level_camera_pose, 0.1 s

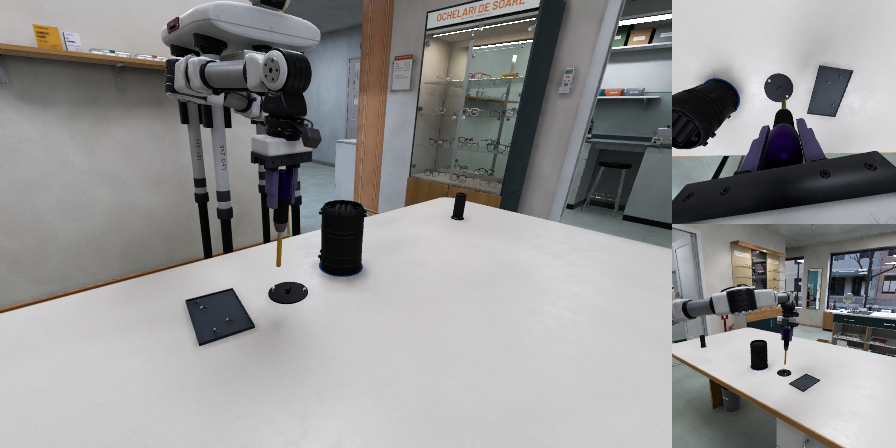R -102 163 589, -8 99 7, -60 1 -80, 35. Base. Camera 377, 1 34 94, 100 -3 0
R475541397492599507440501420035 B500500500

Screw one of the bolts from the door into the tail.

R473549397492599507438500421025
